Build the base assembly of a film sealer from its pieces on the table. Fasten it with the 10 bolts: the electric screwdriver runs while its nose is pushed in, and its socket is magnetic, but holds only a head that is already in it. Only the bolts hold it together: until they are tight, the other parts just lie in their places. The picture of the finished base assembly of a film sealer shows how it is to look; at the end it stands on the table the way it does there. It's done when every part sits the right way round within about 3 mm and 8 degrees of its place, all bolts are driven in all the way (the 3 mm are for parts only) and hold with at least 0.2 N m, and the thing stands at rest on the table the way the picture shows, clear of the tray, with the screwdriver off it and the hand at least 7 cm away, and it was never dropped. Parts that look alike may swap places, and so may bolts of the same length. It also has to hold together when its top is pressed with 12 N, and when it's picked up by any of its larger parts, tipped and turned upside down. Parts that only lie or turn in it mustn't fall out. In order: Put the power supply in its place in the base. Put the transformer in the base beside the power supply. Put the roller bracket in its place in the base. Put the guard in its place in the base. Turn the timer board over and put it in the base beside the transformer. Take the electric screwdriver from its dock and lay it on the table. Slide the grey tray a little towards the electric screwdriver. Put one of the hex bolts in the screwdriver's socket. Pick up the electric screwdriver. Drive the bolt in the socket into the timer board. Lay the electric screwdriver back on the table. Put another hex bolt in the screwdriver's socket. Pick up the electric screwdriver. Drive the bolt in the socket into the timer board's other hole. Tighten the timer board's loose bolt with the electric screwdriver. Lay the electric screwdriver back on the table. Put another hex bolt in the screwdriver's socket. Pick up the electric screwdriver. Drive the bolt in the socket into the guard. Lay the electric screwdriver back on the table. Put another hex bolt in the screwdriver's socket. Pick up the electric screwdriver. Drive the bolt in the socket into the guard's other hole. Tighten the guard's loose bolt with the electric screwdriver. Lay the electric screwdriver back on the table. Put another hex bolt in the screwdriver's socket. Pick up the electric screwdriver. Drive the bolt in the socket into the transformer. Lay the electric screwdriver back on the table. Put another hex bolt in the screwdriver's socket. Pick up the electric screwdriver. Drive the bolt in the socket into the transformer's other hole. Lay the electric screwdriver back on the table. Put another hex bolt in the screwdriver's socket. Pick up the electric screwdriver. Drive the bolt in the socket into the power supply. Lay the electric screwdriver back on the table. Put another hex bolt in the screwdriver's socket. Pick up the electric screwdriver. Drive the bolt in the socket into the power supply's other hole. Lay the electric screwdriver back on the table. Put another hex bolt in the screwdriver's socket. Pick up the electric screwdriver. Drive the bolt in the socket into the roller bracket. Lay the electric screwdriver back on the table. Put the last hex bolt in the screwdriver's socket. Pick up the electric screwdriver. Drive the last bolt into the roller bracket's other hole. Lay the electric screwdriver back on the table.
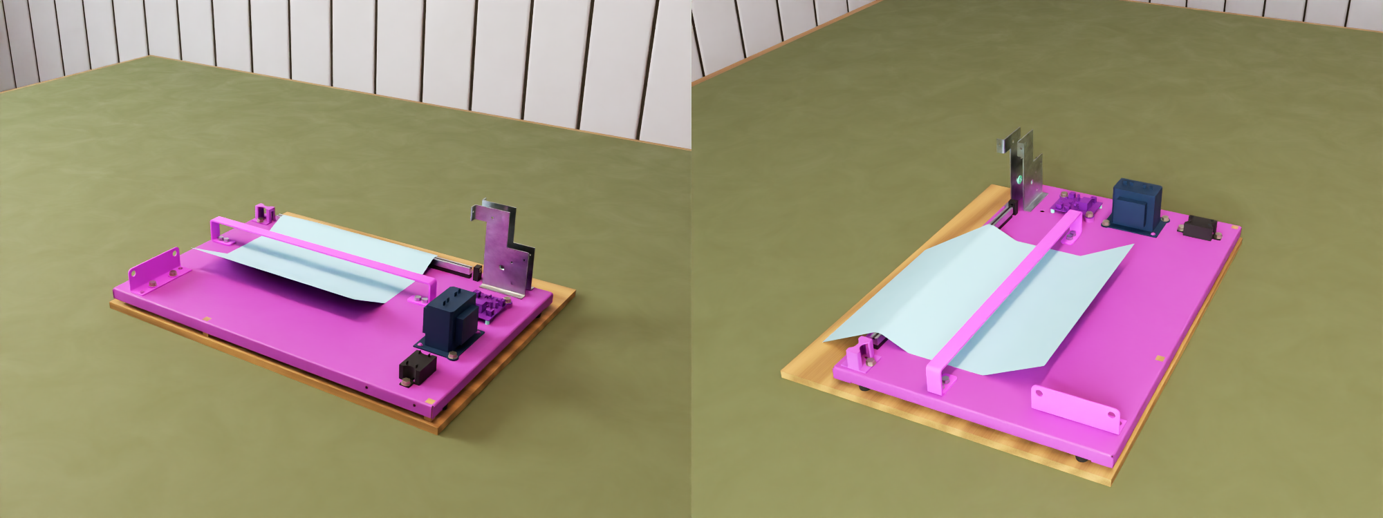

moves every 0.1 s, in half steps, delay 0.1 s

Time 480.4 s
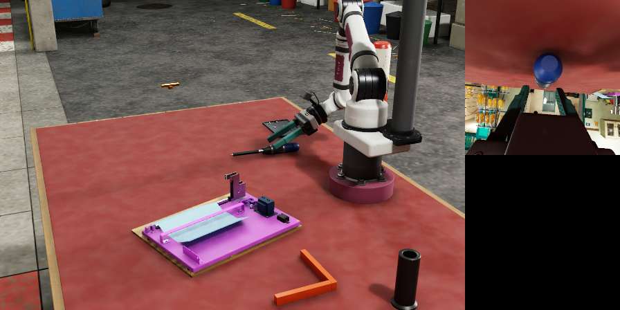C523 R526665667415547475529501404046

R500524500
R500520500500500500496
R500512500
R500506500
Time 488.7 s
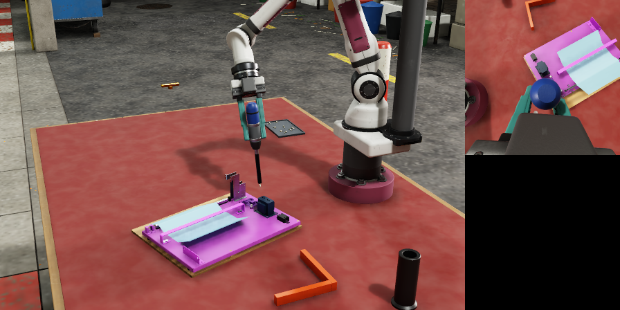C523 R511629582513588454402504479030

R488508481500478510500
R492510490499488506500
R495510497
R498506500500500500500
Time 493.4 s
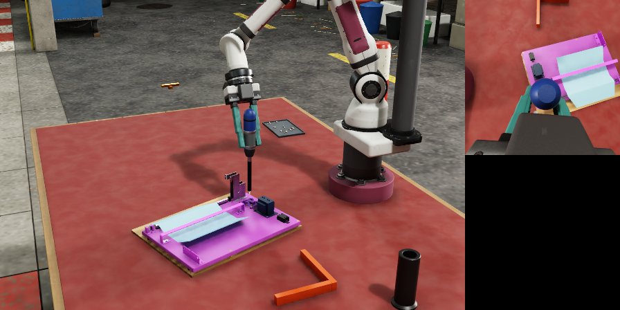C523 R509631580514589456405499469030

hold
R500502500
R500506500
R502508500
R502510500
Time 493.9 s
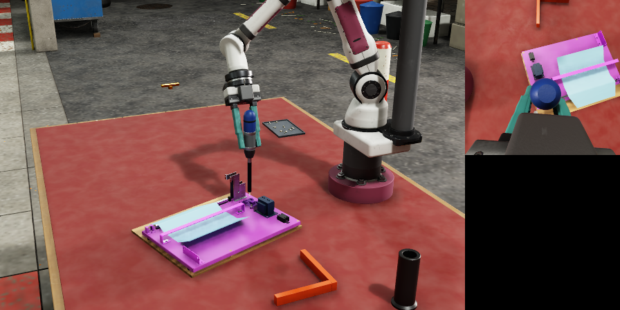C523 R509633580514589456405499469030

R502508500
R502504498
hold
R500500500
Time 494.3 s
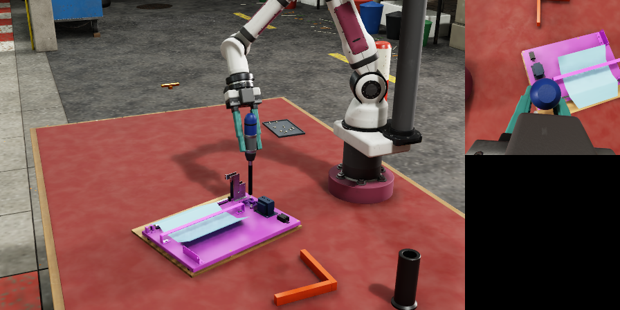C523 R510634579514589456405499469030

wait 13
R498498500
hold
hold
hold
hold
hold
hold
hold
hold
hold
hold
R500500500
R500504500
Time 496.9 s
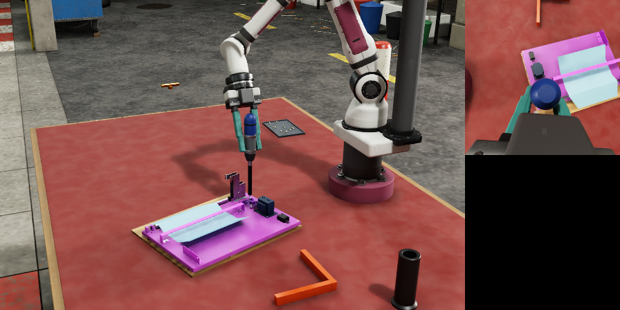C523 R509634579514589456405499469030

R500506500
R500506500
hold
hold
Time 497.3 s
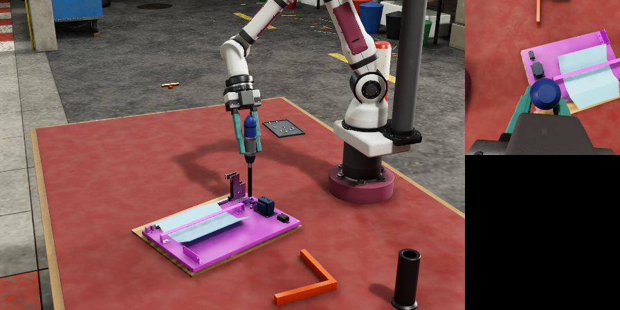C523 R509635579514589456405499469030

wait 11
R502500500
R504502503
R503504505
hold
R500504502
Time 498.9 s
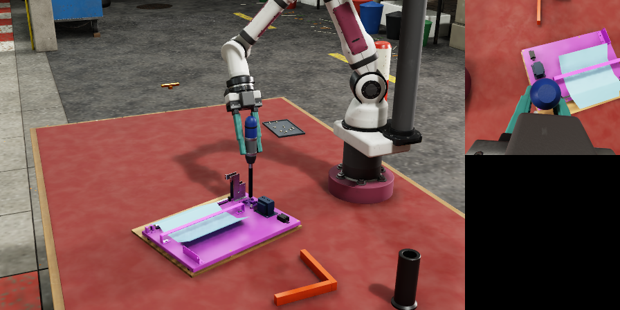C523 R510636580513588455405498469030

hold
R500504500
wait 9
R500504500
R500506502
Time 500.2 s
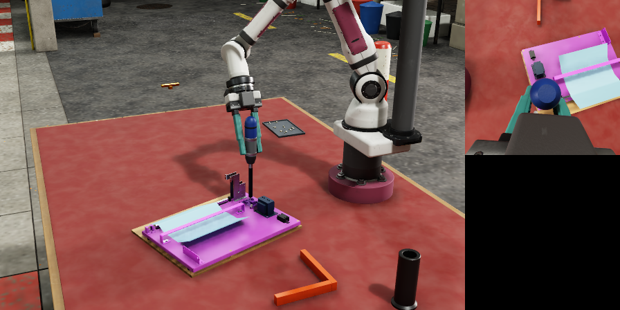C523 R510636580514588455405499469030

hold
R498504502
R498502500
R498502500
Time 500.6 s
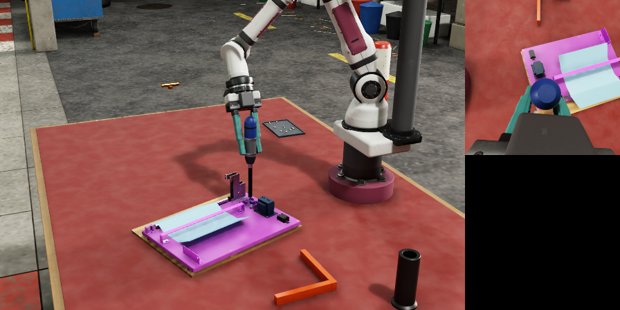C523 R509636580514588455405499469030

R498502500
hold
R498504498
hold
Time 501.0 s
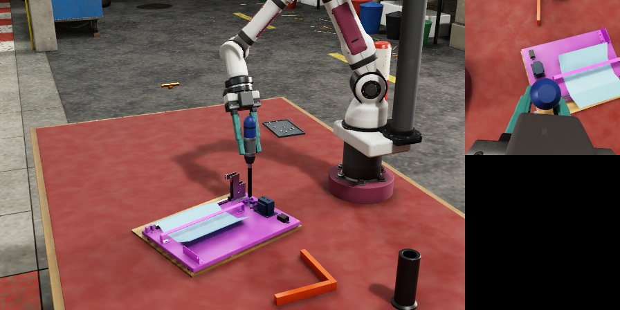C523 R509636580514588456405499469030

hold
R500502498
R502502498
hold
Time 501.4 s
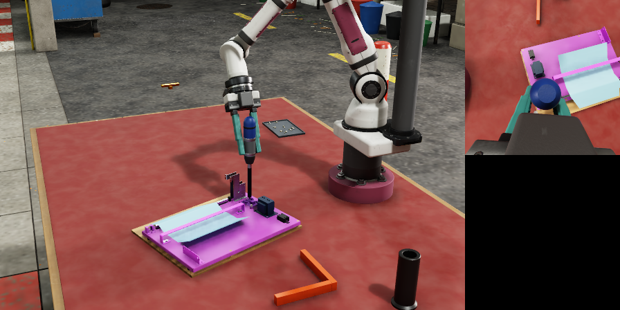C523 R509636580513589456405499469030

R502502500
R504502501
R504504501
hold
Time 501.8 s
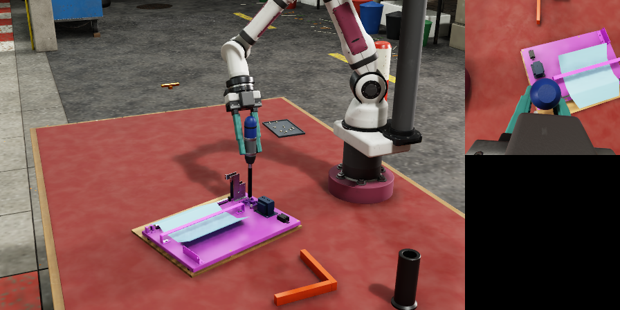C523 R510636580513589455405498469030

hold
R500504502
hold
R498502500
hold
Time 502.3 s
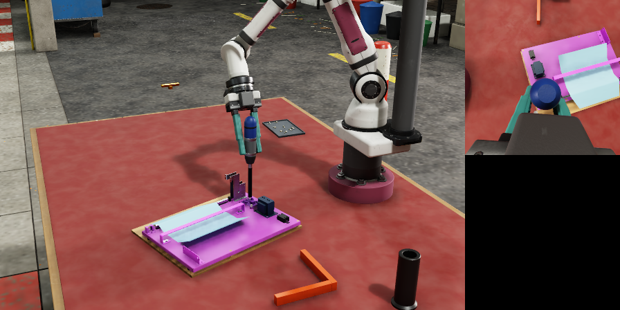C523 R509636580514588455405499469030

R498502498
hold
hold
hold
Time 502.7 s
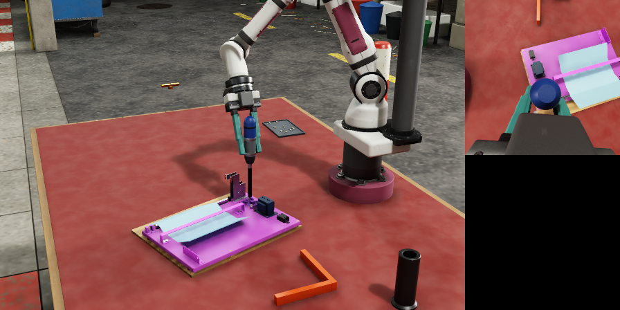C523 R509636580514589456405499469030

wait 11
R500500500
R500496498
hold
R498498500
hold
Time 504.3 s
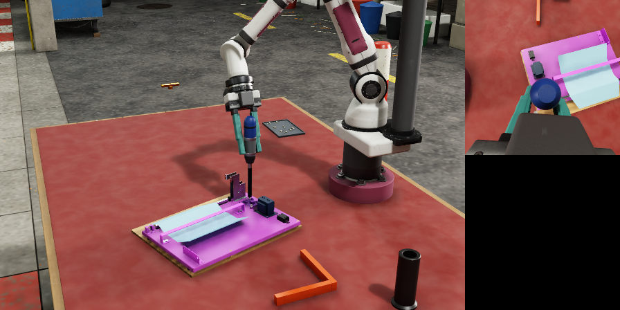C523 R509636579514589456405499469030

R498500500
hold
R500500500
hold
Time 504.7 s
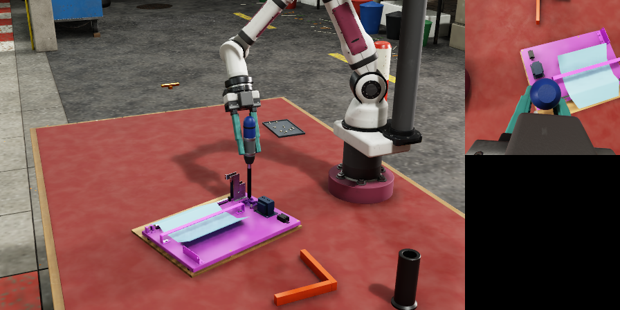C523 R509636579514589456405499469030

hold
hold
hold
hold
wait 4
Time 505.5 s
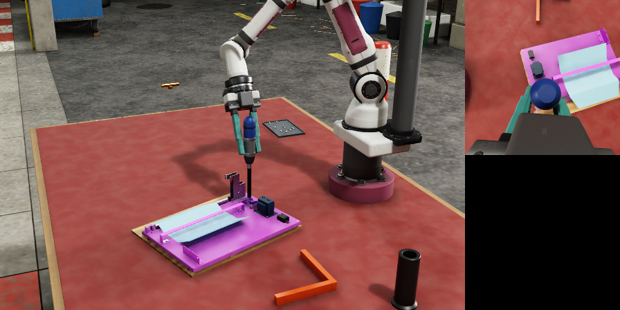C523 R509636579514589455405499469030

hold
R500502500
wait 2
R502502500
R504502501
R504504501
hold
R504504501
